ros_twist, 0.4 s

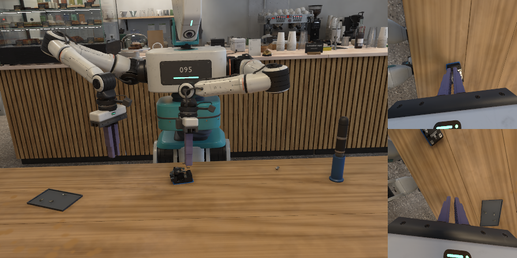R 360 -261 107, 0 0 -100, 86 -50 0, 13. L 354 7 63, 19 -3 -98, 96 21 18, 7. Base. Camera 1406 72 552, -94 -4 -33, -3 100 -4

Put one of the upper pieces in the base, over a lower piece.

right_twist: {linear: {x: 0.000, y: 0.000, z: 0.000}, angular: {x: 0.00, y: 0.00, z: 0.00}}
right_gripper: {position: 0.013}
left_twist: {linear: {x: -0.004, y: -0.005, z: -0.029}, angular: {x: 0.00, y: 0.00, z: -0.01}}
left_gripper: {position: 0.000}
cmd_vel: {linear: {x: 0.000, y: 0.000}, angular: {z: 0.000}}
